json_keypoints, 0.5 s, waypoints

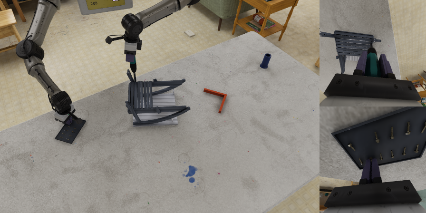R 579 -327 18, -8 -13 -99, 79 -61 1, 2. L 505 54 302, -5 -16 -99, -97 26 1, 30. Base. Camera 1458 -31 1064, -62 14 -77, 25 97 -2
{"right": {"points": [588.9, -311.4, 136.6, 570.2, -319.9, 17.9, 587.5, -333.4, 18.1]}, "left": {"points": [510.8, 72.9, 420.4, 480.9, 60.6, 302.2, 529.2, 47.8, 301.8]}, "base": [0.0, 0.0, 0.000]}

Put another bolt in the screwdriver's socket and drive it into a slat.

{"right": {"points": [583.1, -309.5, 157.5, 563.1, -315.7, 38.7, 582.7, -330.1, 38.6]}, "left": {"points": [510.4, 72.9, 414.2, 494.6, 57.0, 295.9, 514.1, 51.8, 295.7]}}
